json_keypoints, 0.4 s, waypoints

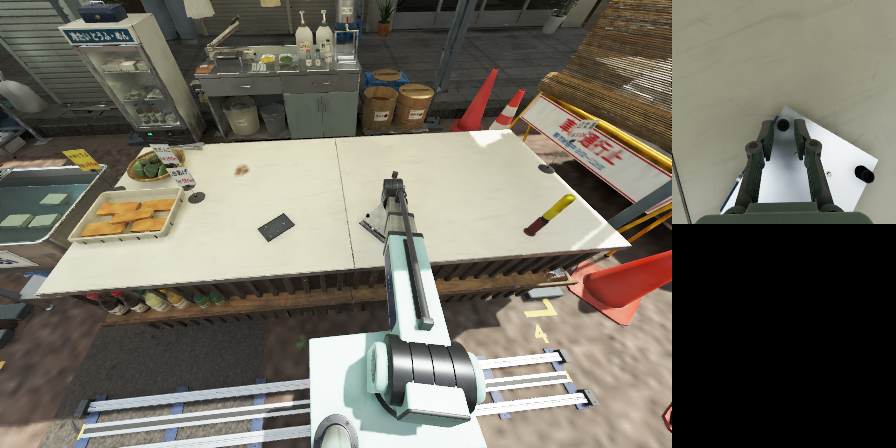R 753 -155 61, 50 -18 -85, -35 -94 0, 27. Base. Head -5 52. Camera 29 163 852, 61 -6 -79, -9 -100 0
{"arm": {"points": [693.9, -133.4, 163.4, 761.5, -133.5, 61.5, 745.2, -177.4, 61.5]}, "base": [0.0, 0.0, 0.000], "head": [-0.094, 0.915]}

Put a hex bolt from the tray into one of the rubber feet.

{"arm": {"points": [696.2, -127.6, 182.2, 761.7, -125.6, 79.0, 744.8, -169.3, 78.0]}, "base": [0.0, 0.2, 0.000], "head": [-0.095, 0.915]}
